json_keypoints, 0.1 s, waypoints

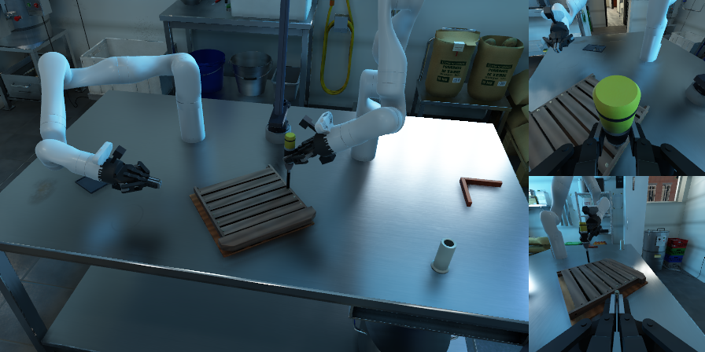R 517 -290 134, 0 98 -20, 100 0 -2, 2. L 364 103 177, -19 -79 -58, -97 24 0, 31. Camera 1415 219 914, -78 -15 -61, -19 98 0
{"right": {"points": [517.4, -407.5, 157.8, 506.1, -289.8, 134.5, 527.7, -289.8, 133.9]}, "left": {"points": [387.7, 197.5, 247.0, 339.5, 109.1, 176.9, 389.3, 96.7, 177.0]}}

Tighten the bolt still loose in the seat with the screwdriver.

{"right": {"points": [521.6, -365.3, 142.1, 512.1, -246.1, 127.7, 532.1, -246.2, 127.8]}, "left": {"points": [387.6, 198.5, 248.1, 354.5, 106.2, 178.1, 374.3, 101.3, 178.2]}}
